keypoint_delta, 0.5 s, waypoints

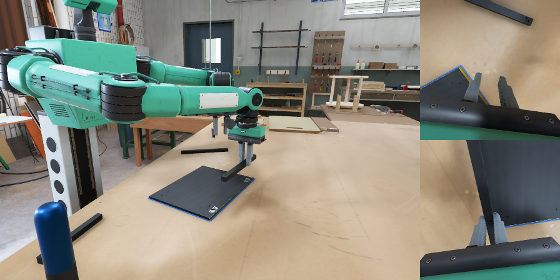R 118 298 781, 0 100 0, -85 1 53, 14. L 46 258 1025, 0 100 0, 95 0 32, 32. Base. Camera 391, 0 28 96, 100 0 0

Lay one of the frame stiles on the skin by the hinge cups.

R483519490487499507511499492 L500500499 B500500500
